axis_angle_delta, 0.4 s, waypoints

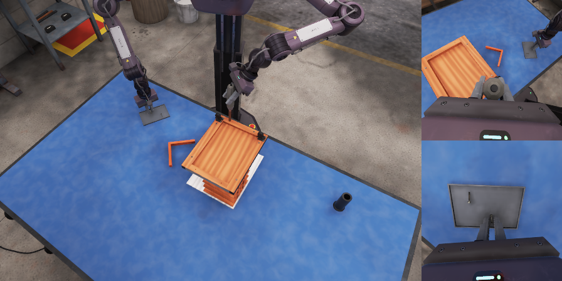R 318 -348 15, 0 0 -100, 70 -72 0, 11. L 428 97 323, 30 -51 -81, -86 -50 0, 29. Base. Camera 1208 247 1186, -54 -16 -83, -23 97 -4

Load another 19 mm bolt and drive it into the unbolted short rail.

right position: 0.0 0.1 -0.1; rotation: 0.78 0.56 0.27 0.1; gripper: 0.5
left position: 0.0 0.0 -0.4; rotation: 0.20 -0.98 0.05 0.3; gripper: 0.0
base: 0.0 0.0 0.0
